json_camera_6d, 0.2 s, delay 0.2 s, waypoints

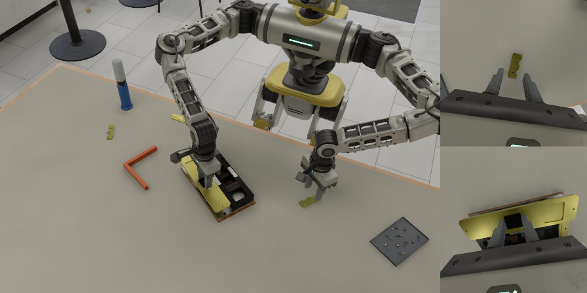R -47 104 1230, -1 68 74, -51 -64 58, 33. L 284 134 1207, 0 68 73, -46 -65 60, 41. Base. Camera 1799, 0 -68 -74
{"right": {"position": [-0.047, 0.104, 1.230], "rotation": [-0.859, 0.370, -0.354, -0.512, -0.635, 0.578], "gripper": 0.033}, "left": {"position": [0.284, 0.134, 1.207], "rotation": [-0.888, 0.338, -0.313, -0.460, -0.650, 0.604], "gripper": 0.041}, "base": [0.000, 0.000, 0.000]}

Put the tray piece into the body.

{"right": {"position": [-0.045, 0.108, 1.234], "rotation": [-0.859, 0.370, -0.354, -0.512, -0.636, 0.578], "gripper": 0.023}, "left": {"position": [0.284, 0.134, 1.206], "rotation": [-0.884, 0.342, -0.318, -0.467, -0.648, 0.602], "gripper": 0.041}, "base": [0.000, 0.000, 0.000]}
